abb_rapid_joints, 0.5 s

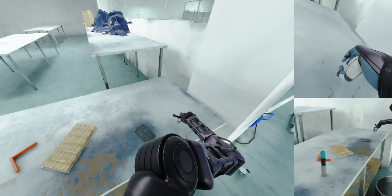R joints -53 25 59 83 37 -40 54, 15 -645 68, 23 -3 -97, -10 -99 0, 6, tips 15 26 91, 15 53 92, 6 37 62, -8 34 55, -18 33 50. Torso joints 744. Base. Head -70 39. Camera 76 -85 716, 26 -73 -63, -94 -33 0
MoveAbsJ [-53.1,25.3,59.1,82.9,36.9,-39.7,53.8], vmax, fine, tool0;
g_MoveTo 5.7;
Set_thumb [14.8,26.3,90.8];
Set_index [15.1,52.6,91.8];
Set_middle [5.5,36.6,62.4];
Set_ring [-8.3,34.1,55.2];
Set_little [-18.0,33.2,49.7];
Set_torso [743.6];
Set_base [0.0,0.0,0.0];
Set_head [-70.5,39.1];

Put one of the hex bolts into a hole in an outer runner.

MoveAbsJ [-50.9,25.6,52.4,93.0,34.5,-40.9,50.7], vmax, fine, tool0;
g_MoveTo 5.6;
Set_thumb [14.9,26.0,90.8];
Set_index [15.1,51.8,91.8];
Set_middle [5.5,36.6,62.5];
Set_ring [-8.3,34.2,54.5];
Set_little [-18.0,33.2,49.8];
Set_base [-0.1,0.0,0.0];
Set_head [-70.4,39.1];
